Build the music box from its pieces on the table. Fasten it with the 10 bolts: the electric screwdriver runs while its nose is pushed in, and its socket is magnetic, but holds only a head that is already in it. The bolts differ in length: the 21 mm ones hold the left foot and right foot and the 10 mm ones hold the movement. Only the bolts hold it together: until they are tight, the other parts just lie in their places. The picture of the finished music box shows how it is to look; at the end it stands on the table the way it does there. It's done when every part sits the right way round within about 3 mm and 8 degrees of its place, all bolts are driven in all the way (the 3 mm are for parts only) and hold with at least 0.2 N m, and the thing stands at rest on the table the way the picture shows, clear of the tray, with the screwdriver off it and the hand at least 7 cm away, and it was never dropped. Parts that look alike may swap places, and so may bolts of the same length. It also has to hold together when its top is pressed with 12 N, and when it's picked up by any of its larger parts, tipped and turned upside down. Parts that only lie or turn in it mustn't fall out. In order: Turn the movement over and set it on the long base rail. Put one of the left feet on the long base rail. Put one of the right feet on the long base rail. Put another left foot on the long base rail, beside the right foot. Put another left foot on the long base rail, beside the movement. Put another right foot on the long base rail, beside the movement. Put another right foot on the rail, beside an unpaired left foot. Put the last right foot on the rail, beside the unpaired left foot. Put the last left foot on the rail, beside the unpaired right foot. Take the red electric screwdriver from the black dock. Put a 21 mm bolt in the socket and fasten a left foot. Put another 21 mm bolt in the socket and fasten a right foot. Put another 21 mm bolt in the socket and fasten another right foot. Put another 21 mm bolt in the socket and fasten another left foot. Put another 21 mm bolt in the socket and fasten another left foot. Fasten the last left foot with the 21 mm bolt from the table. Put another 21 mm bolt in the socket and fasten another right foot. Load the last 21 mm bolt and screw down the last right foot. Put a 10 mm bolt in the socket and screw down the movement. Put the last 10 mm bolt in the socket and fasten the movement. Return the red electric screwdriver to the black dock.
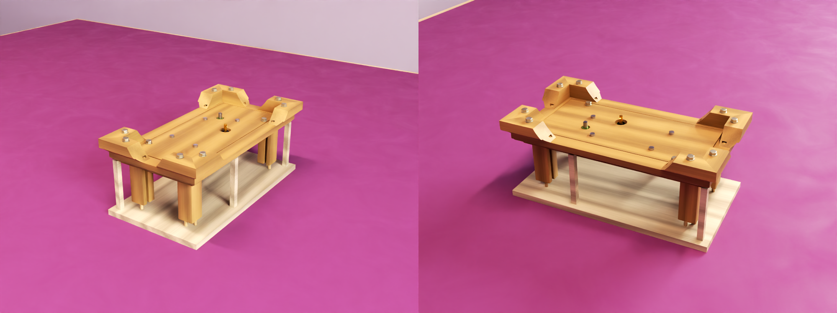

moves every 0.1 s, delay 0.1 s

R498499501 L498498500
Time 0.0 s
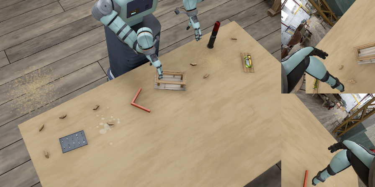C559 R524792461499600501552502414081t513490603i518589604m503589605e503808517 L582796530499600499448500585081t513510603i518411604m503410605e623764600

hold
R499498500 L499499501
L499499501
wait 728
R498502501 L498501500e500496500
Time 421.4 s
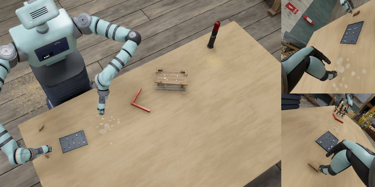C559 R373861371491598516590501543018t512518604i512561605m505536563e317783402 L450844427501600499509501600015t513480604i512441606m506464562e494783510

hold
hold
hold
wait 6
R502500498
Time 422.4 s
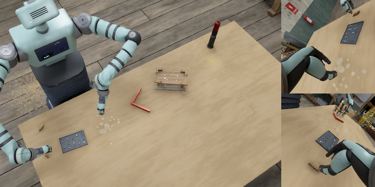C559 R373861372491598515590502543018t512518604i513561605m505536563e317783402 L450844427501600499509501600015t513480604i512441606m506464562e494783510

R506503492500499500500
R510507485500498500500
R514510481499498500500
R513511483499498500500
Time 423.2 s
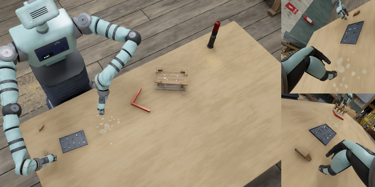C559 R380868361490598515588501547018t512518604i513561605m505536563e343803407 L451844427501600499509501600015t513480604i512441606m506464562e494783510

hold
hold
hold
R499498503500500499500
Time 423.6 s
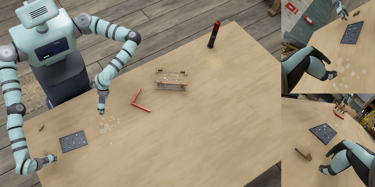C559 R380868361490598515588502547018t512518604i513561605m505536563e345805408 L450844427501600499509501600015t513480604i512441606m506464562e494783510

hold
hold
hold
R499497504
R499495503e496495497
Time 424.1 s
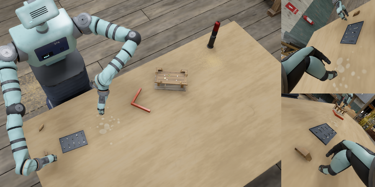C559 R380868361491598515588501547018t512518604i512561605m505536563e345805408 L450844427501600499509501600015t513480604i512441606m506464562e494783510

R499489503e483481490
R499483504
R499479504
R498480504
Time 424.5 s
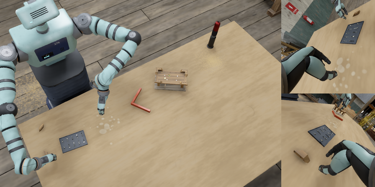C559 R380864361491598515588501547018t512518604i512561605m505536563e338798405 L450844427501600499509501600015t513480604i512441606m506464562e494783510

R499482504
R499486504
R499492503
hold
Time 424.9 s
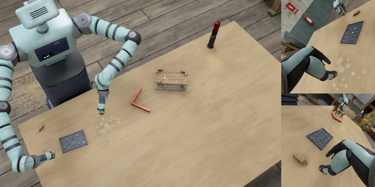C559 R380858362491599515588501547018t512518604i513561605m505536563e333791403 L450844427501600499509501600015t513480604i512441606m506464562e494783510

R499498502
hold
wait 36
R500498503499500500500
R500497503496500498500
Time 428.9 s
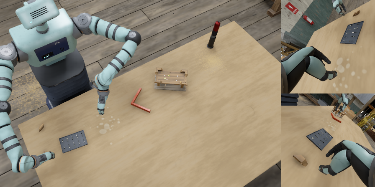C559 R380858361491599515588501547018t512518604i513561605m505536563e333790403 L450844427501600499509501600015t513480604i512441606m506464562e494783510

R499497503492500496500
R498496505488500494500
R499495505486500493500
R500497504486500492500
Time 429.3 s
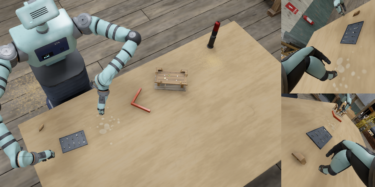C559 R380857362497600500588502547018t512518604i513561605m505536563e324785402 L450844427501600499509501600015t513480604i512441606m506464562e494783510

R499500504487500493500
R499505503492500495500
R500508502496500498500
R500506501
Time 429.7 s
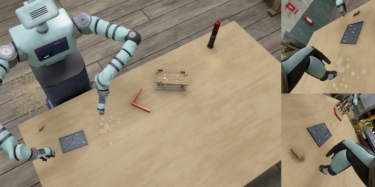C559 R380859362506599485589502546018t512518604i513561605m505536563e313782403 L450844427501600499509501600015t513480604i512441606m506464562e494783510

hold
hold
R500497502500500499500
hold
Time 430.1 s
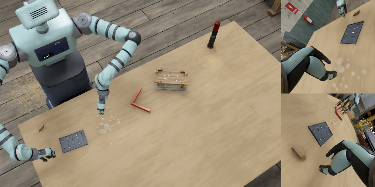C559 R380860362506599484589502546018t512518604i513561605m505536563e313783403 L450844427501600499509501600015t513480604i512441606m506464562e494783510

hold
hold
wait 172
R495496504503500502500
R489493508507501504500
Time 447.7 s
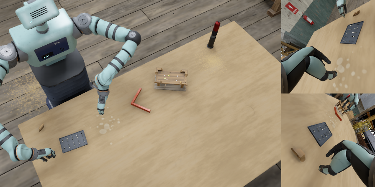C559 R380860363506599485589502546018t512518604i513561605m505536563e313783403 L450844427501600499509501600015t513480604i512441606m506464562e494783510

R486491511510502505500
R484491513513502507500
R485493512515502508500
R488498510515503507500
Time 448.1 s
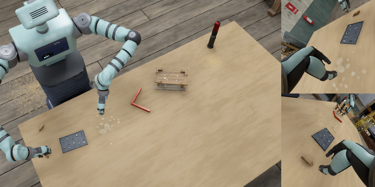C559 R374857368497600501590502544018t512518604i513561605m505536563e312780403 L450844427501600499509501600015t513480604i512441606m506464562e494783510

R493504507511502505500
R497510504505501503500
R499507502502500502500
R500501501
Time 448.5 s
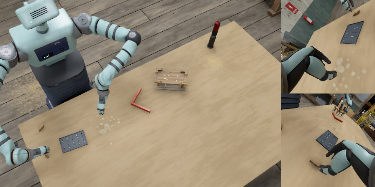C559 R371860370491598515591502542018t512518604i513561605m505536563e315783403 L450844427501600499509501600015t513480604i512441606m506464562e494783510

hold
hold
hold
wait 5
R499500502
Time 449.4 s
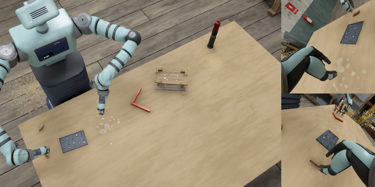C559 R371860370491598516591502542018t512518604i513561605m505536563e316783402 L450844427501600499509501600015t513480604i512441606m506464562e494783510

R500508502
R501514502
R501515502499500499500
R500514502
